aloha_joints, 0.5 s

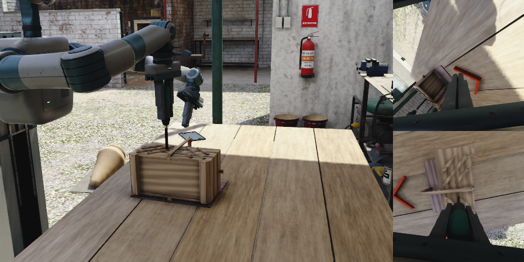R joints 94 26 -78 104 -83 102 -80, 565 -79 1038, 0 0 -100, -34 -94 0, 32. L joints 62 77 -74 99 -51 66 -25, 510 366 893, 0 -73 -69, 55 58 -61, 2. Torso joints 673. Base. Camera 962 -1292 1329, -23 94 -26, 97 23 -2
[1.084, 1.336, -1.289, 1.734, -0.897, 1.160, -0.431, 0.01, 1.636, 0.452, -1.359, 1.819, -1.457, 1.786, -1.405, 0.25, 0.673, 0.000, 0.000, 0.000]

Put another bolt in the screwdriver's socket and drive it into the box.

[0.905, 1.119, -1.147, 1.676, -0.561, 1.020, -1.235, 0.00, 1.634, 0.453, -1.358, 1.820, -1.457, 1.784, -1.405, 0.18, 0.670, 0.000, 0.000, 0.000]
